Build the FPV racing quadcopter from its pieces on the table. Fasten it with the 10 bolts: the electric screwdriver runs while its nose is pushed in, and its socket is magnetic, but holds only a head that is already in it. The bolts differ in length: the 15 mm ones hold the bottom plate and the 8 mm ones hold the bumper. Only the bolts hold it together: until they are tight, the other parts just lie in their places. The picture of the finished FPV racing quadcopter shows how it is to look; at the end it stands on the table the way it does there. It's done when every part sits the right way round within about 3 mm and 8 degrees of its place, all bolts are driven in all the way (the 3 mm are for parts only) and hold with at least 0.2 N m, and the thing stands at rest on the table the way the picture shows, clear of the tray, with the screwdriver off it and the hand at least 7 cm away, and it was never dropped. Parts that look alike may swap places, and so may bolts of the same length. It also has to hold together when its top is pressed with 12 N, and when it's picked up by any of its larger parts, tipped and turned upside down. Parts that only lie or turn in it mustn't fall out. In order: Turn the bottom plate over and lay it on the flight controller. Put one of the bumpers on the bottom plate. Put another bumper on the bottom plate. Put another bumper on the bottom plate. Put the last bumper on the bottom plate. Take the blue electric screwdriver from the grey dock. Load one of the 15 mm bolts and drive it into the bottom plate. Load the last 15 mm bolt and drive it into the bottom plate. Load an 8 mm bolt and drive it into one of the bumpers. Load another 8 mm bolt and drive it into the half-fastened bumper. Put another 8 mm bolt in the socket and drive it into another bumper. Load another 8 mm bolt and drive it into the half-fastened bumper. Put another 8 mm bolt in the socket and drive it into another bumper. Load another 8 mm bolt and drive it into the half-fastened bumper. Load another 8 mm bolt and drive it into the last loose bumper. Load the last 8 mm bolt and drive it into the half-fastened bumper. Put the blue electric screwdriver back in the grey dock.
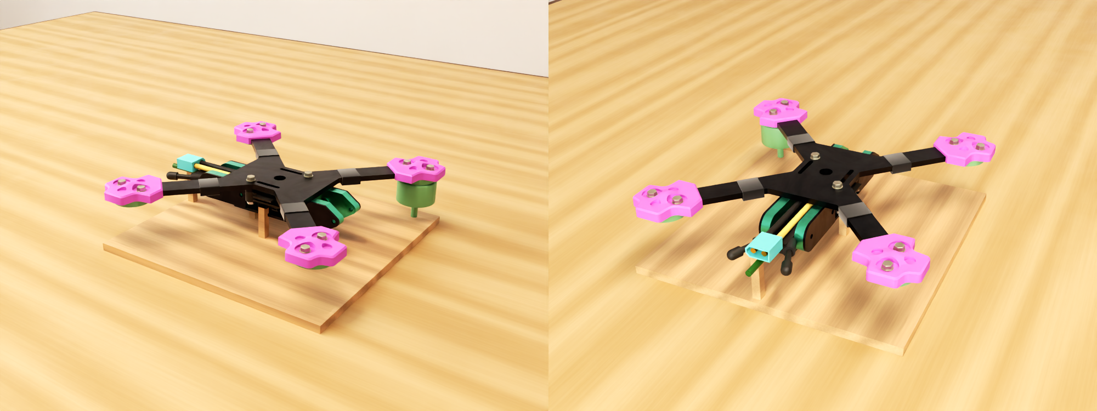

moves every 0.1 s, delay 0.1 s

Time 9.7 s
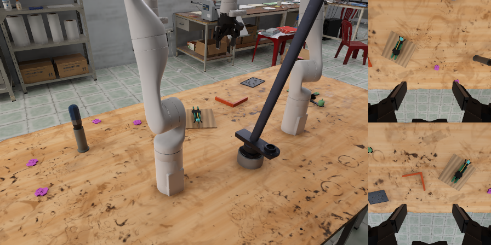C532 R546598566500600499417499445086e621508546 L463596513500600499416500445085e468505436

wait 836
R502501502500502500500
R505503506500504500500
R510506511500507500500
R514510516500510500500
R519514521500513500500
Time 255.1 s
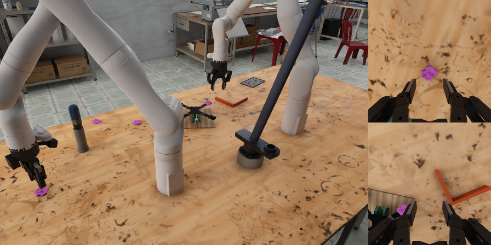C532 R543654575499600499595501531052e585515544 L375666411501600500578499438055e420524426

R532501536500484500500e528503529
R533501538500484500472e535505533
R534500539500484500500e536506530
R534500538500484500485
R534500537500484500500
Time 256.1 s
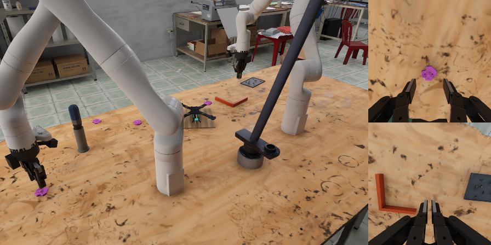C532 R578653615499600500561501580008e614520568 L375666411501600500578499438055e420524426

R537499538501484500500
R536500537500483500500
R534499537500484500500
R532499536500485500500
R532500536500484500500e525519518
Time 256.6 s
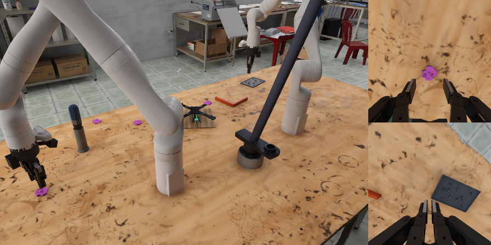C532 R596652635499600500534501594008e627527578 L375666411501600500578499438055e420524426

R532503535500484500500
R530506532501486500500
R525508528501488500500
R519509522500491500500
R514510516500493500500
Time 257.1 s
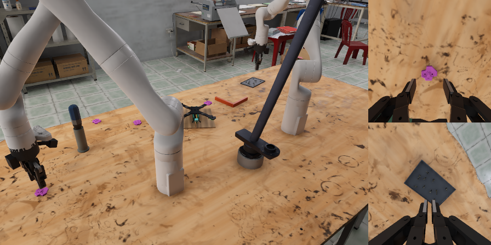C532 R612654652499600500507500600008e638537587 L375666411501600500578499438055e420524426

R508510510
R504510505501498499500
R500508501
R499504500500500500500
R501502500
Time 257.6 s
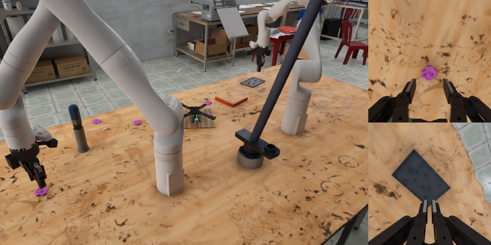C532 R616659657499600500499500600008e640543591 L375666411501600500578499438055e420524426

hold
R500501500
hold
hold
hold
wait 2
